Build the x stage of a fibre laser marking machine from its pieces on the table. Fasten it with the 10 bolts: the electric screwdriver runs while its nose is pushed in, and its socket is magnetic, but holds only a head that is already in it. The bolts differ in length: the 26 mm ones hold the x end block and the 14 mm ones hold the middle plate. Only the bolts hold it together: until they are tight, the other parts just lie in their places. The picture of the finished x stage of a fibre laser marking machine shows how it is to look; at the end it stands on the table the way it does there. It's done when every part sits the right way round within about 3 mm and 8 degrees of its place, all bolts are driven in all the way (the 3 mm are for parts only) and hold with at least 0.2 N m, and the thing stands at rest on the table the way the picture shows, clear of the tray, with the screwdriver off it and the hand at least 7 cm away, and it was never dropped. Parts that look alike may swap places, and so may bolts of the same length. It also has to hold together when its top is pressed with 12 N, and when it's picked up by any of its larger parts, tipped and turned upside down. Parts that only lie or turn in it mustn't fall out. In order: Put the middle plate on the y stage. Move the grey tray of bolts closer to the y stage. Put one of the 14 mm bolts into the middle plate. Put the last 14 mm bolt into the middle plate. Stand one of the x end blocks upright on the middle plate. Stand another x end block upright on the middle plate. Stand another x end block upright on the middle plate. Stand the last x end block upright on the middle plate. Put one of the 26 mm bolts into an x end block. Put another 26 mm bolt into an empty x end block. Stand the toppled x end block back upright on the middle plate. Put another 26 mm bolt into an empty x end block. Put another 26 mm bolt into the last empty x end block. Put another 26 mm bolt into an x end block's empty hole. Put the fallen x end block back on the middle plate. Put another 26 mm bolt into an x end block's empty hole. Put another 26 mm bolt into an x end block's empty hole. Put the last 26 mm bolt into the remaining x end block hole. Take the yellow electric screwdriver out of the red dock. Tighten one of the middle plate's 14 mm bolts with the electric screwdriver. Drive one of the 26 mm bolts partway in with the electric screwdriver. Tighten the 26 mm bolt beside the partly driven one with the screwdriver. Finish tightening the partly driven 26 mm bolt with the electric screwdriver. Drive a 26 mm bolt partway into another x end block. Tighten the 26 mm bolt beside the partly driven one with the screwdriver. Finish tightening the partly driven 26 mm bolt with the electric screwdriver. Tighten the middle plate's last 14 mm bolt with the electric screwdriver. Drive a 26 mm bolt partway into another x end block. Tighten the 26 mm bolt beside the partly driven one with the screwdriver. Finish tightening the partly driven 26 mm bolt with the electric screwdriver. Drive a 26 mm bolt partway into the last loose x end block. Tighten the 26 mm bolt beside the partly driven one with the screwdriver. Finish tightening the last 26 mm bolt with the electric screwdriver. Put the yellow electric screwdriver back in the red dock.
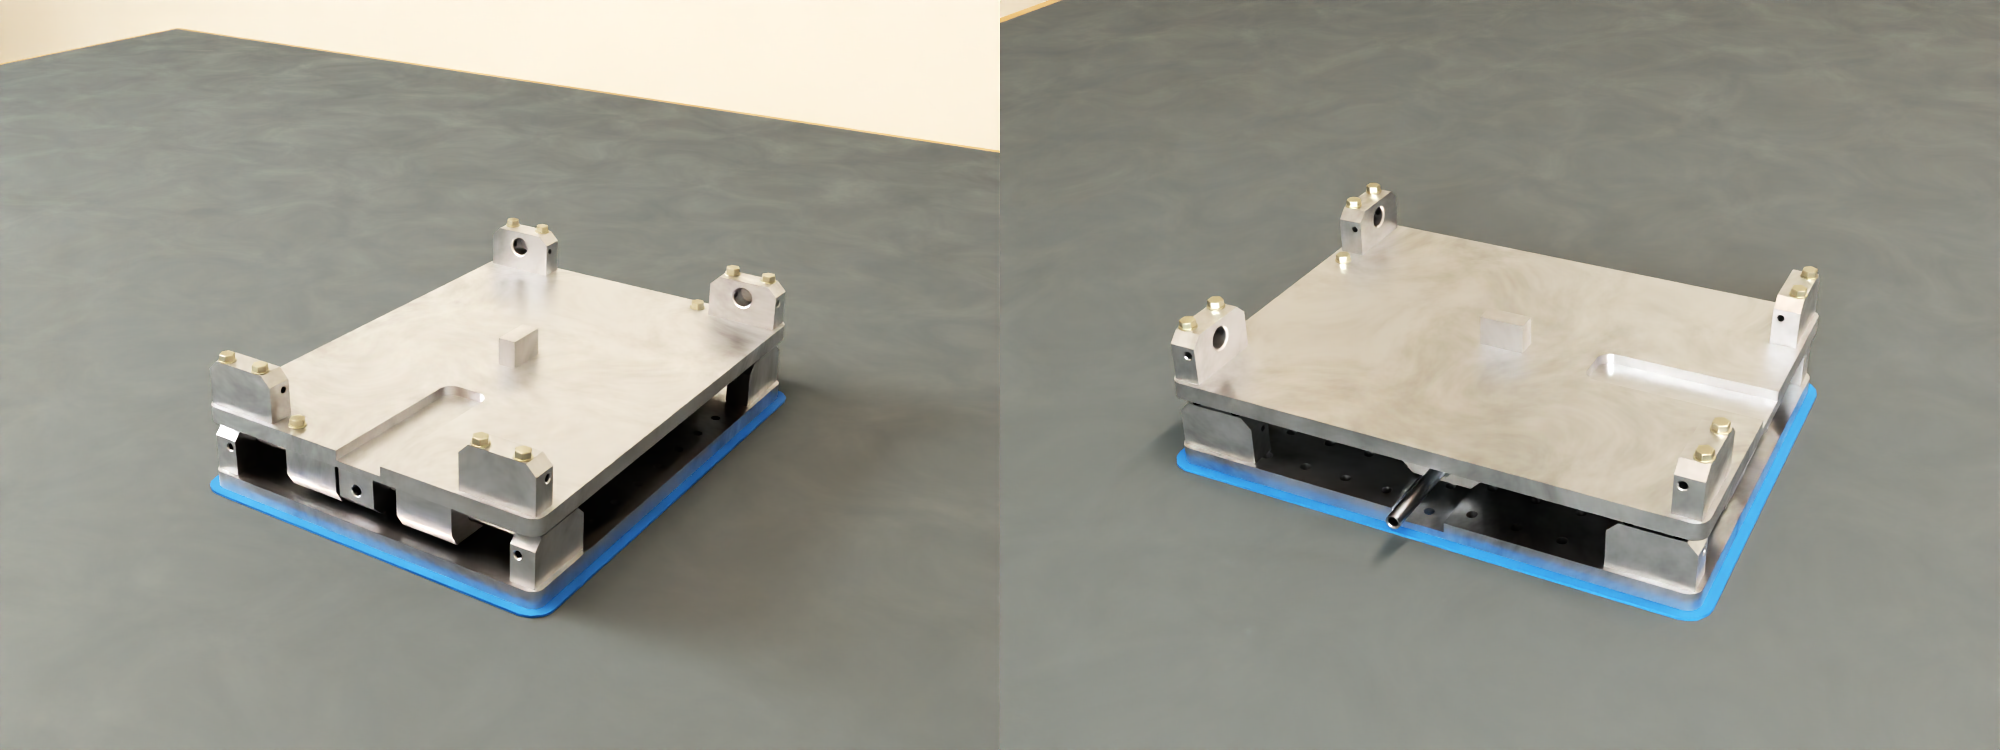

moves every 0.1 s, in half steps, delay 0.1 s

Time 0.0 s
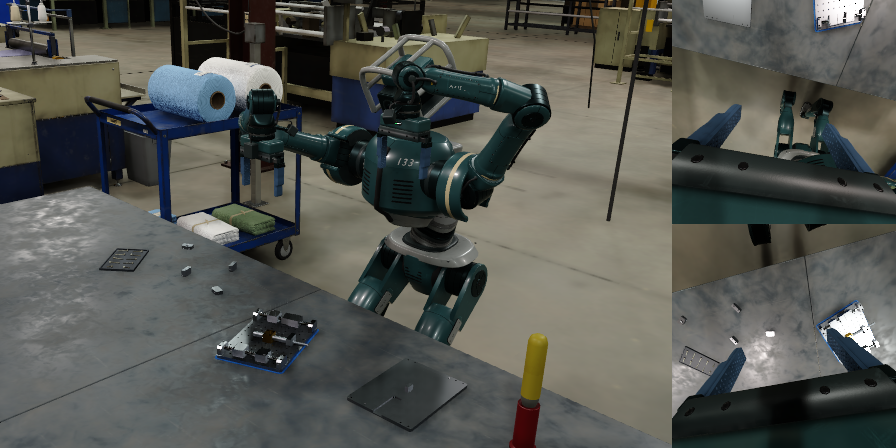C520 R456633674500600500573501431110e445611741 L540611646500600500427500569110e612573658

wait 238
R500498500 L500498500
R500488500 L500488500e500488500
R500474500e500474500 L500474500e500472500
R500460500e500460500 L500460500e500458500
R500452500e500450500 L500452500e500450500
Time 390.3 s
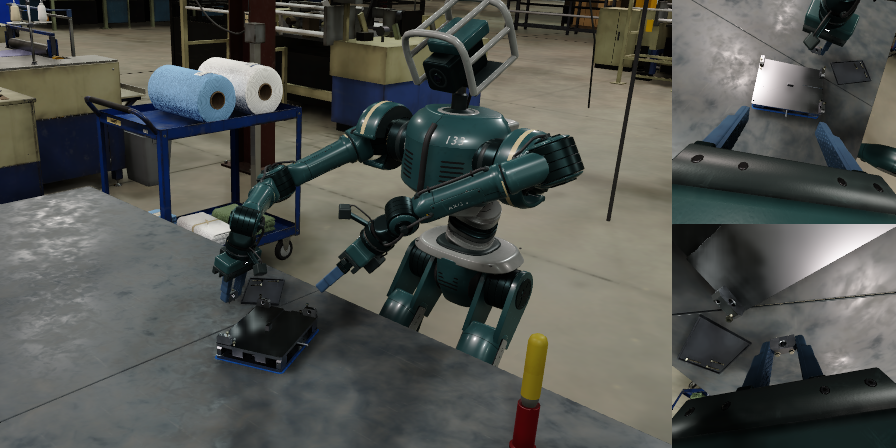C520 R441687634480596520444506417031e464636698 L500653588438574526540500592090e602581569

R525482450495456491500
R525484446495454493500
R525486446495454493500
R527486446492454495500
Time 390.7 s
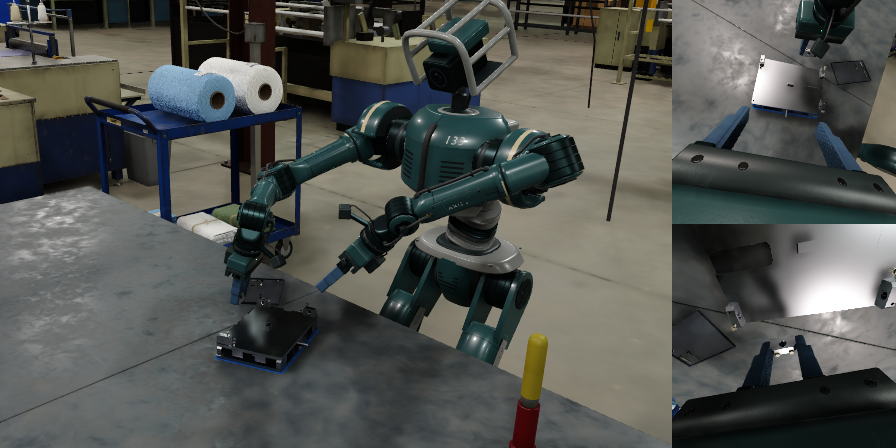C520 R447684623481598509476505403031e464633694 L500653588438574526540500592090e602581569

R527488448492454497500
R527490448494452497500e510498477
R525490448494452499500
R527492448494454501500
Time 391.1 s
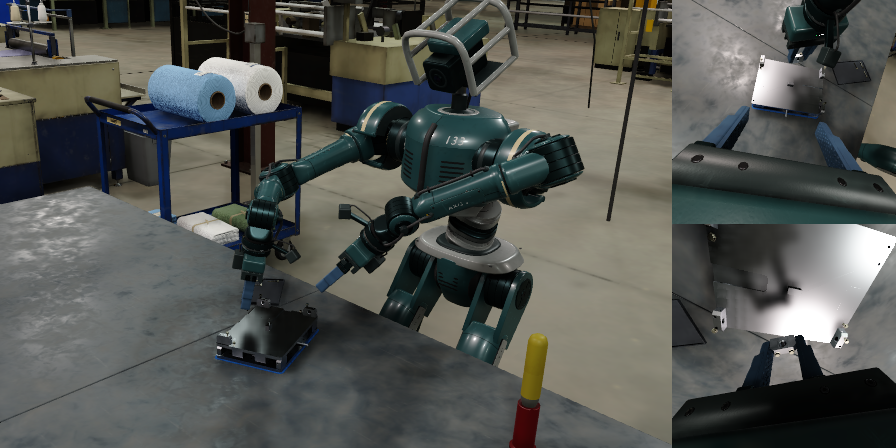C520 R453681611482598498512501401031e466632688 L500653588438574526540500592090e602581569

R527492448494454501500
R527494446494454501500
R527496446494454503500
R529498447493454505500
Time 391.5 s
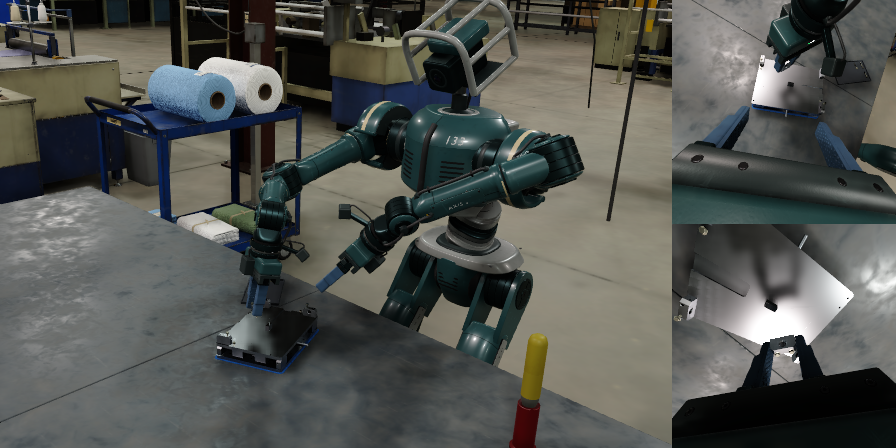C520 R459680600483598488546497411031e469630683 L500653588438574526540500592090e602581569

R527500446491454507500
R525502448491454507500
R525508448493454509500
R527514450493454511500
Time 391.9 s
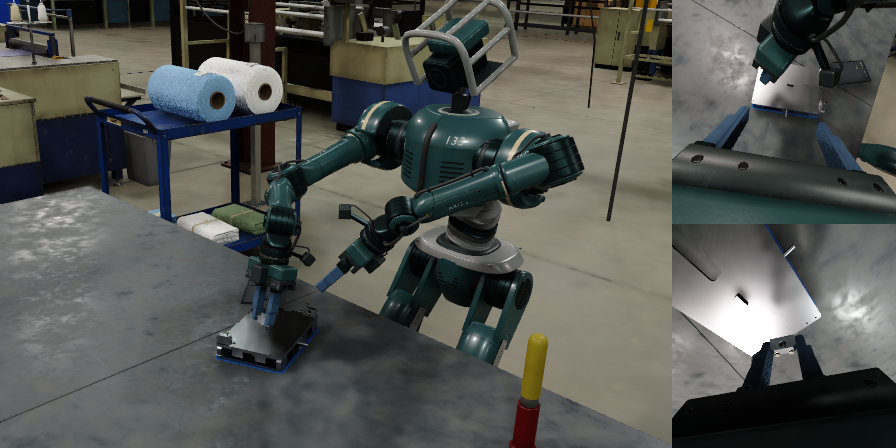C520 R466680588485596477574496432031e472629677 L500653588438574526540500592090e602581569

R526520456491456511500
R520524466493462509500
R515526475495470508500
R510524485495480506500
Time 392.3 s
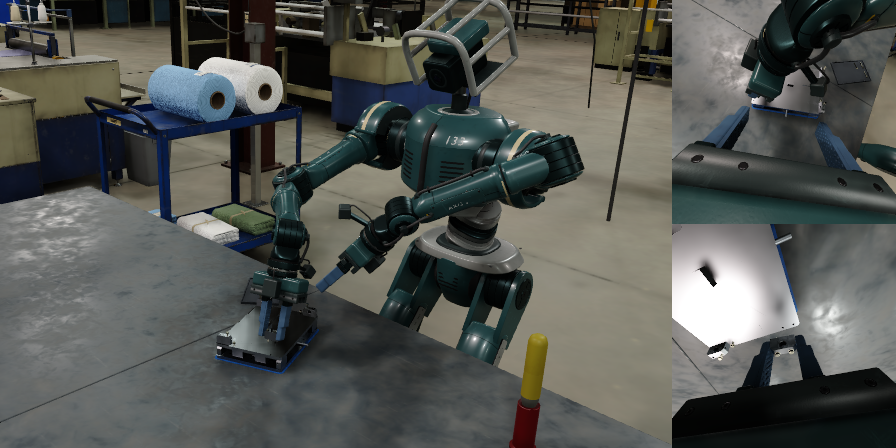C520 R471685579486594468591499458031e476630673 L500653588438574526540500592090e602581569

R505520492498490504500
R500514498
R500508500500498500500
hold
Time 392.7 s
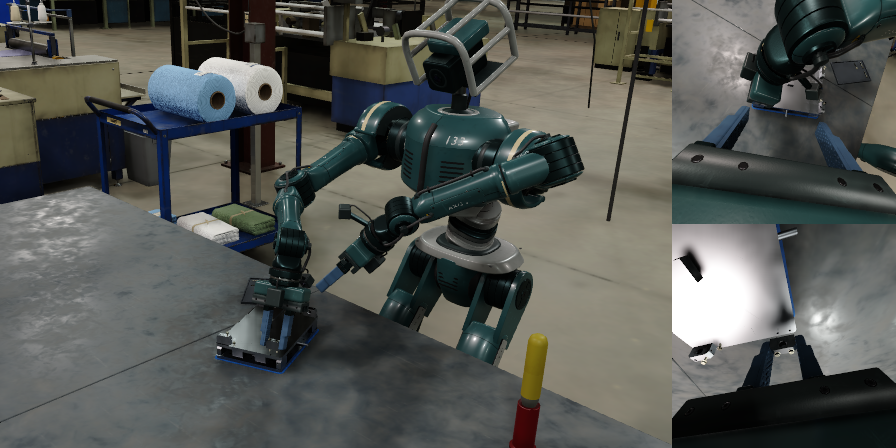C520 R472689578486593466594501465031e477632672 L500653588438574527540500592090e602581569

R498500500
hold
hold
hold
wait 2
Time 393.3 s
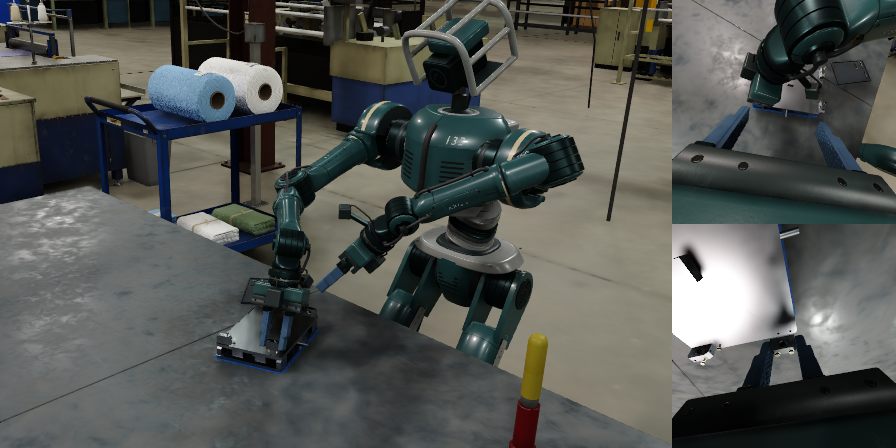C520 R472689578486593465594501465031e477632672 L500653588438574527540500592090e602581569

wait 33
R502500500500500500507
R504504500
R504506500
R504508500498502500500
R504508500
